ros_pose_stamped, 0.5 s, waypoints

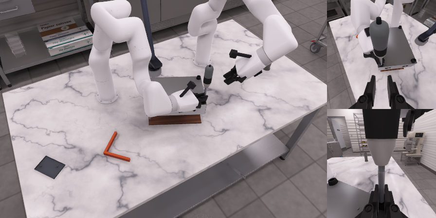R 478 9 197, 7 98 -18, 100 -8 -1, 10. L 530 104 320, -38 -57 -73, -84 55 0, 24. Camera 1110 -552 1049, -58 33 -75, 49 87 0
right_pose: {position: {x: 0.4779, y: 0.0087, z: 0.1970}, orientation: {x: -0.565, y: -0.518, z: -0.469, w: 0.439}}
right_gripper: {position: 0.0099}
left_pose: {position: {x: 0.5299, y: 0.1044, z: 0.3198}, orientation: {x: 0.441, y: -0.818, z: 0.174, w: 0.325}}
left_gripper: {position: 0.0243}

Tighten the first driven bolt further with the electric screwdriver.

right_pose: {position: {x: 0.4786, y: 0.0083, z: 0.1971}, orientation: {x: -0.565, y: -0.518, z: -0.469, w: 0.438}}
right_gripper: {position: 0.0003}
left_pose: {position: {x: 0.5251, y: 0.0944, z: 0.2718}, orientation: {x: 0.385, y: -0.736, z: 0.256, w: 0.494}}
left_gripper: {position: 0.0242}
